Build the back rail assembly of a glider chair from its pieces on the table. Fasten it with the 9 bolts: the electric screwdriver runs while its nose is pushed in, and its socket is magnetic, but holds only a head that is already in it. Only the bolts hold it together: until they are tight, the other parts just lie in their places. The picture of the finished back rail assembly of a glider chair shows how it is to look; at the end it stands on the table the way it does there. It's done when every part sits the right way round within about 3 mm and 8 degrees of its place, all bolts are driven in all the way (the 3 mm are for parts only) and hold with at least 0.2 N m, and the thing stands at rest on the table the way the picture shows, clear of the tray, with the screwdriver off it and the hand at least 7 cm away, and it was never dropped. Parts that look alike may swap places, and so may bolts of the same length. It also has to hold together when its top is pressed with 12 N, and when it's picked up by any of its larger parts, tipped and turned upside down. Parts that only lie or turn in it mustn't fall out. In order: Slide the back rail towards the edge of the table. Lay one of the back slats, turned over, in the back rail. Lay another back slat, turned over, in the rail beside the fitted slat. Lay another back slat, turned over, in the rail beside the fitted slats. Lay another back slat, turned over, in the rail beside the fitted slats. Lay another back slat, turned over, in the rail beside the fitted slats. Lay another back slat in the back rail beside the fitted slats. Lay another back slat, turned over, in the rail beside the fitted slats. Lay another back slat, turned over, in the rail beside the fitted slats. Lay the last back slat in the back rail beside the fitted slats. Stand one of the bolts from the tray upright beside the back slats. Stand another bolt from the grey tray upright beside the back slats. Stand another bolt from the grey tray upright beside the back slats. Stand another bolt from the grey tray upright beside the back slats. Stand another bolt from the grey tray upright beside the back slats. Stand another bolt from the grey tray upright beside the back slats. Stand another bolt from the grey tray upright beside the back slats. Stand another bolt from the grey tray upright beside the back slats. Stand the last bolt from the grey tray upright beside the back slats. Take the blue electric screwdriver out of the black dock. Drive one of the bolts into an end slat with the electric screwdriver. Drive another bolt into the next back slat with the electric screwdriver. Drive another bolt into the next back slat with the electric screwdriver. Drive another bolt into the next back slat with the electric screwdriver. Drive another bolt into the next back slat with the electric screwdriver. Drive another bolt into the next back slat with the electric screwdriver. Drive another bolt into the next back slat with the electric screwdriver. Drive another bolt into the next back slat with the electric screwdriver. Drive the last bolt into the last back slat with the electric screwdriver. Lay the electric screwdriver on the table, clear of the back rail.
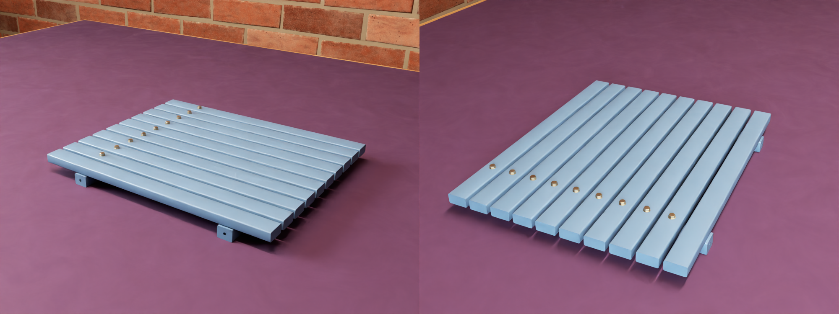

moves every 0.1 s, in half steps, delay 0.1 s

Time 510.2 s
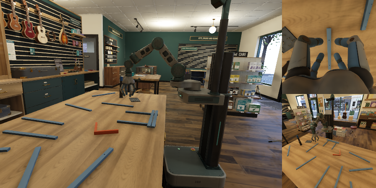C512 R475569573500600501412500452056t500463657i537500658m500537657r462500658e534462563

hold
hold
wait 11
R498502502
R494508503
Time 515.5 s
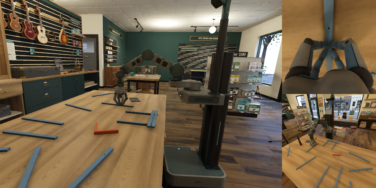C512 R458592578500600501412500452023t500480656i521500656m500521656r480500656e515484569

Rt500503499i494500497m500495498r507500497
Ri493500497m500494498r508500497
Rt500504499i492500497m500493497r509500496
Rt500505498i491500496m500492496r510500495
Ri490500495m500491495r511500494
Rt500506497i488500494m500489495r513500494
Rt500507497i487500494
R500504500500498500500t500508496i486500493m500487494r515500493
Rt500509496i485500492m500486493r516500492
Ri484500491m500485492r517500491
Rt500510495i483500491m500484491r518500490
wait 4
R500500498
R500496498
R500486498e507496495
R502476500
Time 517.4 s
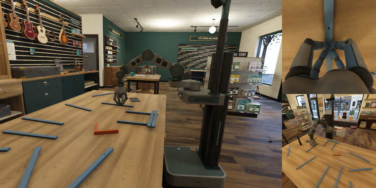C512 R458591578500600501413500451022t500480656i520500656m500521656r480500656e516484568

R503466492500506500500
R503458482500512500500
R505454464500518500500
R507456449500526500500
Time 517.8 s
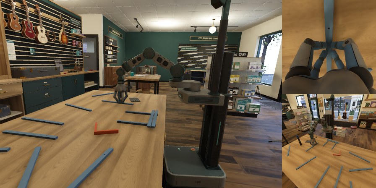C512 R458584575500600501410500457022t500480656i520500656m500521656r480500656e519479565

R511462439500532500500
R511472435500534500500
R511482433500536500500
R511494433500536498500
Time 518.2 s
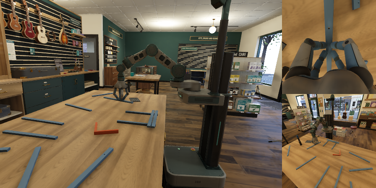C512 R460577562499600501402499479022t500480656i520500656m500521656r480500656e523474557

R512498431500536498500
R510500429500534500500
R510500429500534502500
R512500431498536500500
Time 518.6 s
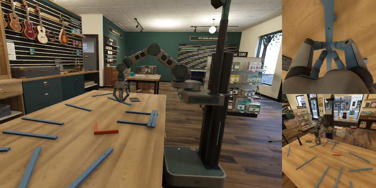C512 R463576547500600501400500506022t500480656i520500656m500521656r480500656e525474547

R511500433498536500500
R509498435500534500500
R509498433500534500500
R511498433500536500500
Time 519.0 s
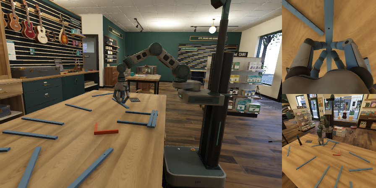C512 R465576532500600501405500532022t500480656i520500656m500521656r480500656e527475539

R511500433500536502500
R509500433500536502500
R509502433500536500500
R509502433500534500500e510516455
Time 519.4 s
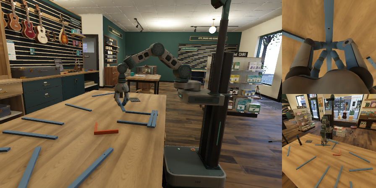C512 R467576518500600501417500556022t500480656i520500656m500521656r480500656e529477531

R511504435500534500500
R513510439500532500500
R509518449500528500500
R506524456500524502500
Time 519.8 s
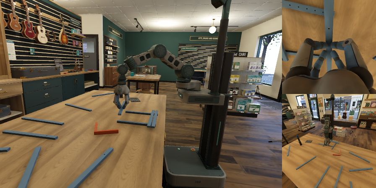C512 R470578504501600501434500575022t500480656i520500656m500521656r480500656e530481523

R505522466500518502500
R503516478500510500500
R501508490500506500500
R502504498
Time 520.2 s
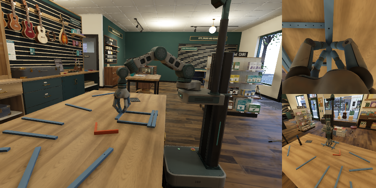C512 R470582498501600501443499582022t500480656i520500656m500521656r480500656e530484520

hold
hold
hold
hold
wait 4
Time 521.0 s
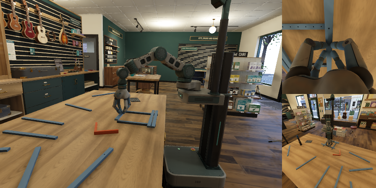C512 R471583498500600501443499583022t500480656i520500656m500521656r480500656e530484520

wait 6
R502500502
R501502504
R503506508
R502508512
R502508512
